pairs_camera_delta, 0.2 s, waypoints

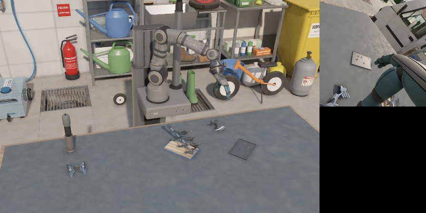R 337 -66 1800, -1 86 51, 42 47 -78, 81, tips 13 -18 100, 18 96 100, 3 97 101. Base. Camera 1843, 1 -86 -52

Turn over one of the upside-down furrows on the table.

position x=+0 y=+21 z=+14 thumb thumb_x=+0 thumb_y=+1 thumb_z=+0 index index_x=+0 index_y=+1 index_z=+0 middle middle_x=+0 middle_y=+0 middle_z=+0 | base forward=+0 left=+0 turn_left=+0.0
